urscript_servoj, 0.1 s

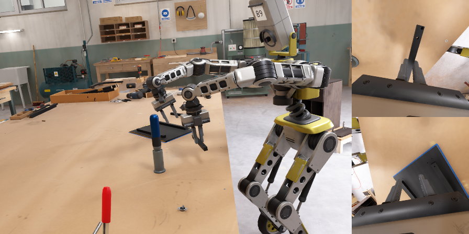R joints 100 27 -115 49 -61 99 -67, 525 -261 102, -35 4 -94, 93 -8 -35, 45. L joints 102 7 -118 58 -62 80 -57, 536 64 80, -10 1 -99, -98 17 10, 14. Torso joints 306. Base. Camera 1077 1181 521, -36 -90 -26, -92 39 -8
servoj([1.7405, 0.4703, -2.0094, 0.8510, -1.0623, 1.7302, -1.1660]) # right
rq_move(151) # right
servoj([1.7818, 0.1295, -2.0567, 1.0061, -1.0751, 1.3916, -0.9913]) # left
rq_move(223) # left
set_torso([0.306])
set_base([0.000, 0.000, 0.0000])

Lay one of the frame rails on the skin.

servoj([1.7060, 0.4837, -1.9719, 0.8550, -0.8920, 1.8403, -0.8904]) # right
servoj([1.7656, 0.1292, -2.0552, 0.9372, -0.9117, 1.5481, -0.8307]) # left
rq_move(253) # left
set_torso([0.307])
set_base([0.000, 0.000, -0.0004])
